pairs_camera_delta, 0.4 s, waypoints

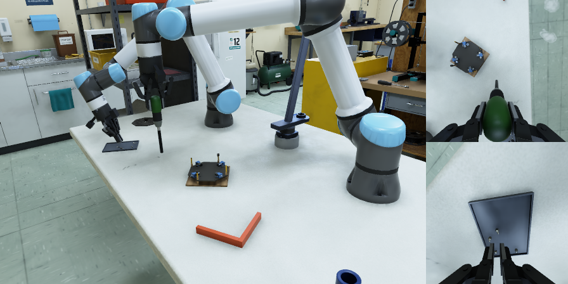R -415 -21 1361, 41 85 34, 5 -39 92, 9. L -189 -130 1023, 5 92 38, -88 22 -42, 36. Camera 1295, -5 -92 -38

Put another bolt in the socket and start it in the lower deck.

R: position x=-1 y=+0 z=+1 rotation rx=+0.0 ry=-0.3 rz=-0.1 grip=+1 | L: position x=+0 y=-1 z=+0 grip=-10
